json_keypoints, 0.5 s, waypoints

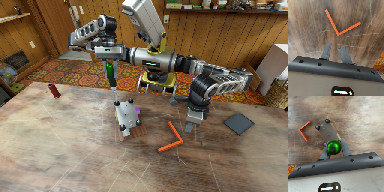R 398 -98 294, 40 14 -90, 34 -94 0, 31. L 460 280 171, 0 0 -100, -100 0 0, 30. Base. Camera 822 219 635, -69 -26 -68, -34 94 -1
{"right": {"points": [350.0, -115.7, 402.8, 389.6, -74.5, 294.2, 407.0, -122.5, 294.4]}, "left": {"points": [459.7, 280.0, 290.5, 434.3, 279.9, 170.6, 484.8, 279.9, 170.5]}, "base": [0.0, 0.0, 0.000]}

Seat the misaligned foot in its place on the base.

{"right": {"points": [350.6, -115.6, 400.9, 395.0, -89.0, 292.1, 402.0, -108.2, 292.2]}, "left": {"points": [459.9, 279.7, 290.4, 434.5, 279.6, 170.5, 485.0, 279.6, 170.4]}, "base": [-0.2, 0.0, 0.000]}
